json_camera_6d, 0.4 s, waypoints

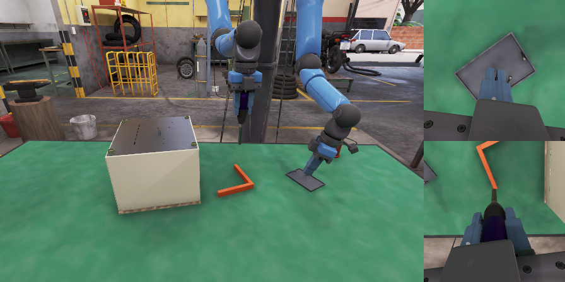R 100 -101 712, -1 89 46, -99 7 -15, 31. L 345 105 772, -30 81 50, 26 -43 86, 2. Base. Camera 492, 1 -89 -46
{"right": {"position": [0.100, -0.101, 0.712], "rotation": [0.168, 0.456, -0.874, -0.986, 0.069, -0.153], "gripper": 0.031}, "left": {"position": [0.345, 0.105, 0.772], "rotation": [-0.918, -0.389, 0.082, 0.260, -0.430, 0.864], "gripper": 0.002}, "base": [0.000, 0.000, 0.000]}

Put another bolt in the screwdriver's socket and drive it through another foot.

{"right": {"position": [0.100, -0.102, 0.711], "rotation": [0.152, 0.462, -0.874, -0.988, 0.060, -0.141], "gripper": 0.021}, "left": {"position": [0.311, 0.086, 0.776], "rotation": [-0.749, -0.435, -0.499, -0.155, -0.618, 0.771], "gripper": 0.005}, "base": [0.000, 0.000, -0.001]}
